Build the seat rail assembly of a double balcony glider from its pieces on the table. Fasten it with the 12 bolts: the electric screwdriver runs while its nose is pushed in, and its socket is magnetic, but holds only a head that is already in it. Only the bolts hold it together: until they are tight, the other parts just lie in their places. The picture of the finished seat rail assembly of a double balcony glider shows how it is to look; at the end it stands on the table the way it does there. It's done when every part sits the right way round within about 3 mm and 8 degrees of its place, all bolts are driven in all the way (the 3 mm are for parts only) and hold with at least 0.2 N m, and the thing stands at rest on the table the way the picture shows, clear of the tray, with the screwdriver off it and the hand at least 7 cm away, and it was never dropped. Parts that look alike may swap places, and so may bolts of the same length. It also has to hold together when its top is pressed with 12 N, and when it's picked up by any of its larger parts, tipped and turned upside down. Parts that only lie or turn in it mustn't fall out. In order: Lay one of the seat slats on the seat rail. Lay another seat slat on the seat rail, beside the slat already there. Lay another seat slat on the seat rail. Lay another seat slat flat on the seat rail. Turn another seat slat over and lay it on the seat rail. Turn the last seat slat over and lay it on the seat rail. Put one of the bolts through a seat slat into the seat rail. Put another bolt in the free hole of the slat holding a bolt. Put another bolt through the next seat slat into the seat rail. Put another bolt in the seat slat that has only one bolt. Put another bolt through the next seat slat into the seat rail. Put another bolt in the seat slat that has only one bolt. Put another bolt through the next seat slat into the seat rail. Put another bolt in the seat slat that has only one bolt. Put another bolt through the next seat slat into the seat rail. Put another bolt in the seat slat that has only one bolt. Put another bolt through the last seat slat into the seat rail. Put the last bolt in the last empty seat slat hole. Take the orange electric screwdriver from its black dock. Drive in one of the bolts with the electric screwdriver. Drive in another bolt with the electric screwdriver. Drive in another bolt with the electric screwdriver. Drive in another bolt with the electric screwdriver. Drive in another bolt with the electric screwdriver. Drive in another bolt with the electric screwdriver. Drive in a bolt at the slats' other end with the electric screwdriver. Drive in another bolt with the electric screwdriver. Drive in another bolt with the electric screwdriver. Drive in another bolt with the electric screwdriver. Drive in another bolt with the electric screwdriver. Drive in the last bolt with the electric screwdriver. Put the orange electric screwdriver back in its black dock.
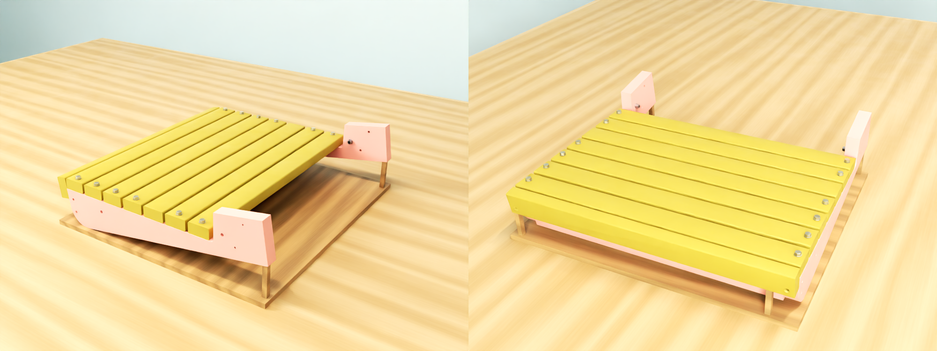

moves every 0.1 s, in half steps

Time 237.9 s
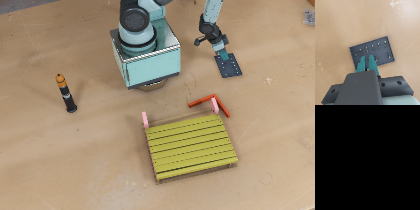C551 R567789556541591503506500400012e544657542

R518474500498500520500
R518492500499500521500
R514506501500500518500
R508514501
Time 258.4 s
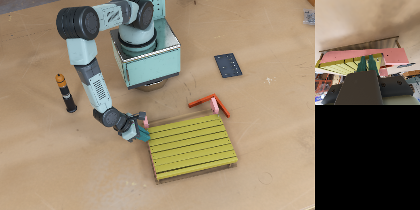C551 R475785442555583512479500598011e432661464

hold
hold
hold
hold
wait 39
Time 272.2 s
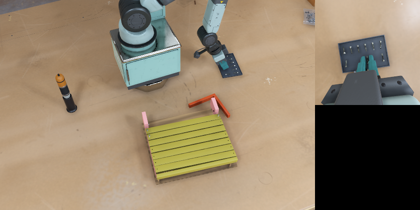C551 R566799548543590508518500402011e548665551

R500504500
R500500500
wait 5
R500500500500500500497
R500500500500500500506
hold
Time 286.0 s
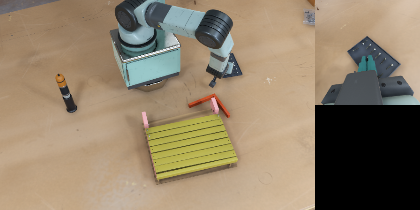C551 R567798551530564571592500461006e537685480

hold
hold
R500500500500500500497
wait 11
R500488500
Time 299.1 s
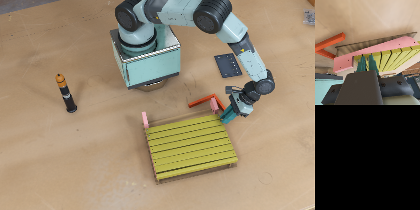C551 R552783459445583488522500402015e535672485

R519476510499500496500
R526482525497498490497
R536488540494496484500
R550492560493494479500
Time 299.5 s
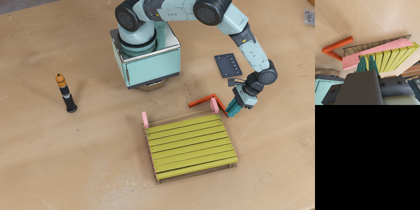C551 R559779465453587485523495403012e535667489

R559496578494494474500
R562500588494496471500
R560500595496496467500
R555500595500496469500
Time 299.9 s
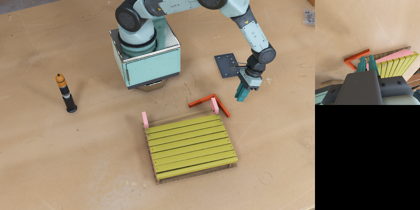C551 R571779485474594480525487404012e537660500

R550504596501496470500
R546506597504496471500
R541506601507496471500
R534506599510496471500
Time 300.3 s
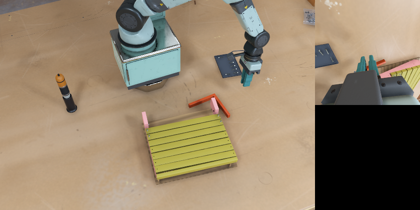C551 R581780506495598483524485404012e539655511

R529508601511496473500
R524510602514498473500
R518510604517498476500
R515512607518496478500
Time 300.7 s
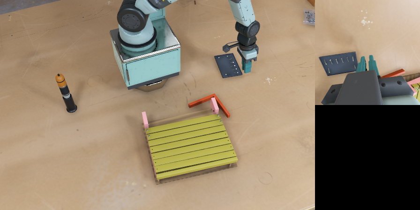C551 R585782528514599494524490403012e540652523

R512516599518496480500
R506518586517498483500
R502522566513498487500
R501522546511498491500
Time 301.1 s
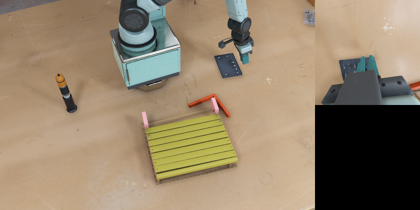C551 R586787544525597504525498403012e542653536

R500522528
R501516514503500497500
R501508507
R500502500
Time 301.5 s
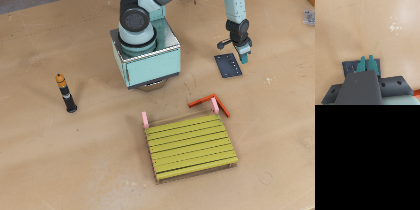C551 R586789547526596507525500403012e544656540

hold
hold
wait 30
R492508499502500493500
R482516497504502483500
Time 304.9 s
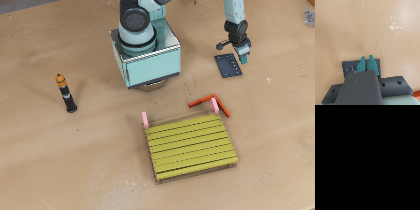C551 R585790547530595508525500403012e544656542

R476524493506502479500
R478526492505502478500
R484526493504502483500
R492522496
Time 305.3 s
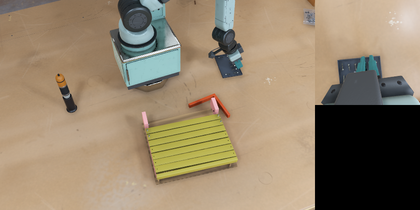C551 R581796545542590511524500403012e545663555

R499514498500500497500
hold
R500500500
hold
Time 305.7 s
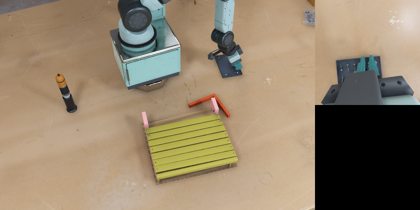C551 R581797545543590511524500403012e546665556

Re503494472
hold
hold
R498502501
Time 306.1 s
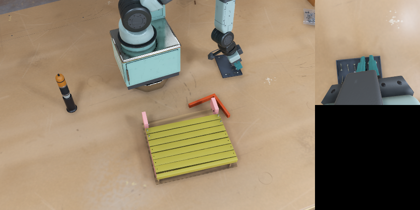C551 R581797546543590511524500403012e547664552

R498506501
R498508501
R501508502
R502506499
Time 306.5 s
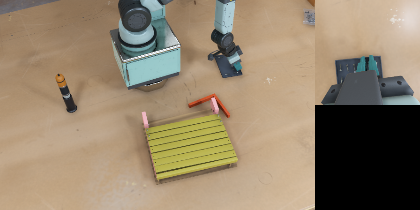C551 R581798546543590511524500403012e547665553

R500506500
R500506500
R500506500
R500504500
R500500500
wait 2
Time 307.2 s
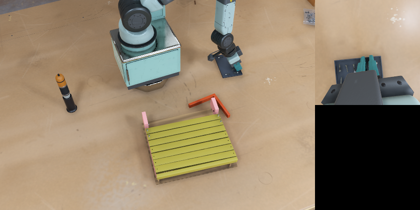C551 R581799546543590511524500403012e548666553

hold
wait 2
R500500500500500500497
hold
R500500500500500500497
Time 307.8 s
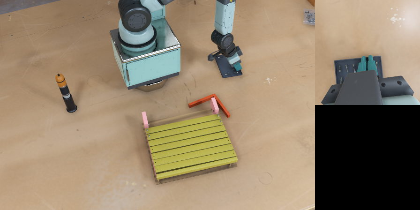C551 R581799546543590511524500403006e548666553

hold
hold
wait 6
Re503496469
R500496500
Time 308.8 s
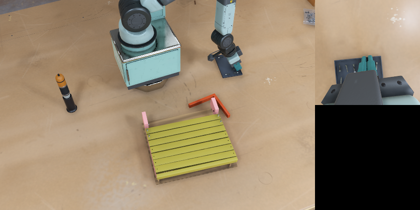C551 R581799546543590511524500403006e548666550

R497486500500496500500
R493482504500484500500
R483486504500464500500
R474494506500446500500
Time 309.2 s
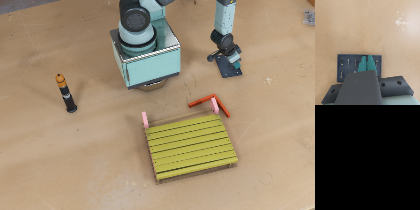C551 R579796546540590518541500409006e547663545

R468496505500430500500
R467498507501424502500e499498433
R468498505501422502500
R470500504500420500500e498504444
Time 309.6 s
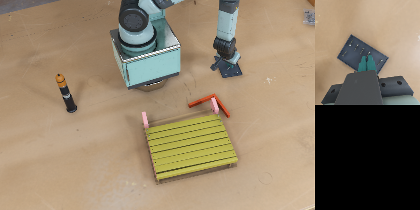C551 R572796548524590537583500445006e547662532

R474502503502420499500
R480502504500426500500e505510493
R484500503500432500500
R488502502501444502500
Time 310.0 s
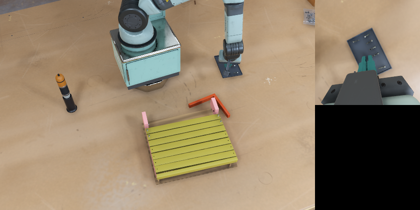C551 R568796548503590544600500495006e548664529

R493506498501464502500
R496506498500480500500
hold
hold
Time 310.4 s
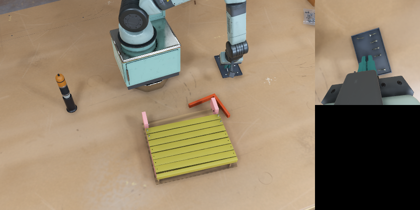C551 R567797548497590544600500507006e549666531

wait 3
R500502500
R500506500
R500508500
R500510500
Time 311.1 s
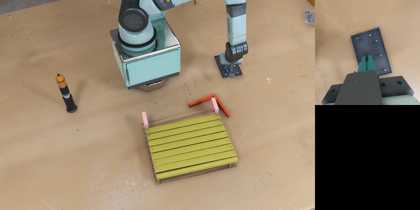C551 R567798548497590544600500507006e549666531

R500510500498500501500
hold
R500500500500500500506
hold
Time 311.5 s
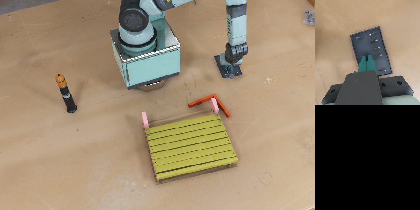C551 R567799548496590544600500507010e550667531

R500500500
hold
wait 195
R500488500
R500474503
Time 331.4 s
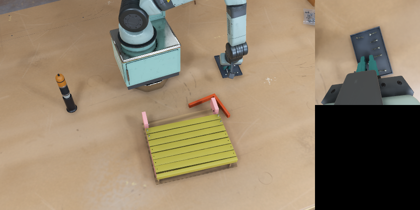C551 R567798548496590544600500507012e550667531

R501466502499504498500
R503466500499512496500
R506472498500526490500
R509480495499538486500
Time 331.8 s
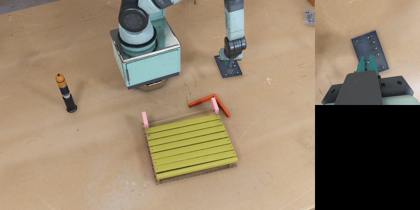C551 R568791548504590544600496498012e546660529

R509486495499546486500e482478463
R505490496500550487500e492486499
R505492496503550487500
R509492495507560484500
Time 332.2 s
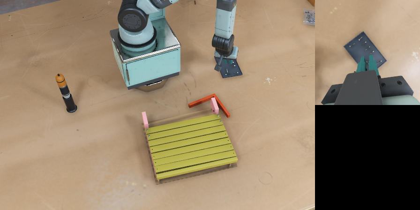C551 R569789547527588538592487464012e543656527

R514490491513572484500
R513490487519580485500e511514532
R510490487524584488500
R507492486529582494500
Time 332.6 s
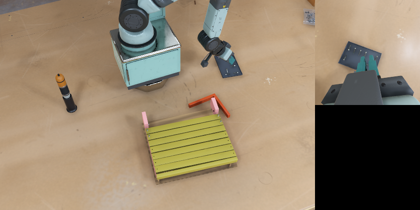C551 R571787545555580525556487418012e545658534

R507494486533580499500
R505498488534578503500e505510491
R504498489535578508500
R501500489535578510500
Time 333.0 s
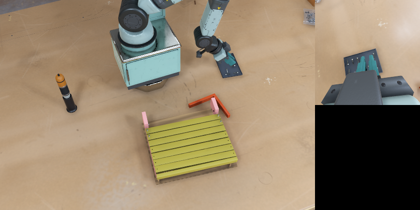C551 R572786543563577509501511401012e546660531

R500502490534578516500
R497504490531578521500
R495504491526578525500
R491506489520578530500
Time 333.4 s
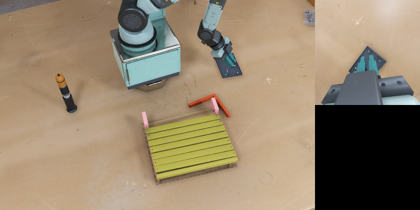C551 R572787540552585493444527421012e544656530

R488506489514578533500
R491504495509562526500
R494502499504538517500
R496502498500522510500
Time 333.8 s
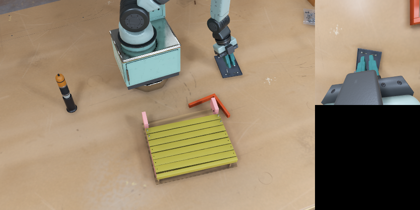C551 R570788539529594482412519456012e541652542

R497502497499518508500
R496504495499516508500
R495502497499516508500
R492502494498516510500e490508570
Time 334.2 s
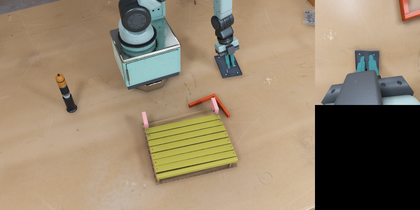C551 R569788538521595478406513467012e540652552

R497502497499516508500
R503504500498520507500
R497506497496528511500
R492506496497528515500
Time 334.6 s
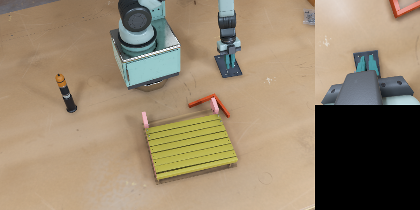C551 R569789538511596474402506482012e541654551

R493504498497522513500
R497504500499514508500
hold
hold
